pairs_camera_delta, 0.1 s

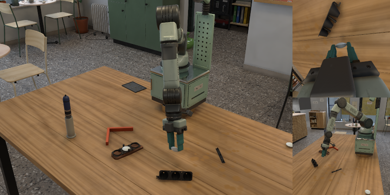R 128 212 1360, 8 98 15, -72 -5 69, 36. Camera 883, -1 -89 -45

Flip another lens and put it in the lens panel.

position x=-37 y=+7 z=+20 rotation rx=+1.6 ry=-18.7 rz=+0.5 grip=-2
